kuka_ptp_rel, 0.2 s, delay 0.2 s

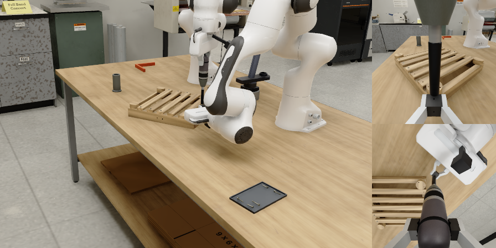R joints 43 40 22 67 -14 75 -61, 459 265 298, 0 0 -100, 82 57 0, 35. L joints -29 34 11 133 65 90 15, 461 273 117, -9 -100 0, -100 9 0, 0. Camera 1286 1488 658, -49 -79 -38, -86 52 3

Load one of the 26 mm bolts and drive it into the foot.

R: PTP_REL {A1 0.02, A2 -0.11, A3 0.04, A4 -0.60, A5 0.06, A6 0.69, A7 -0.10}
R: GRIP(0.0)
